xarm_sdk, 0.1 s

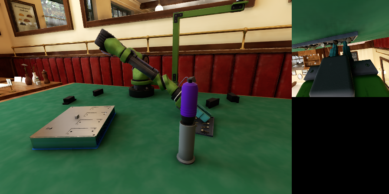R 268 409 23, 11 82 -56, -99 14 0, 19. Camera 831 410 283, -86 -40 -31, -40 91 -4
arm.set_servo_cartesian([268.3, 409.1, 22.7, -179.9, 56.1, -97.7])
arm.set_gripper_position(175)

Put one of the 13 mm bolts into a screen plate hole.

arm.set_servo_cartesian([268.3, 409.5, 23.0, -179.8, 56.1, -97.7])
arm.set_gripper_position(4)
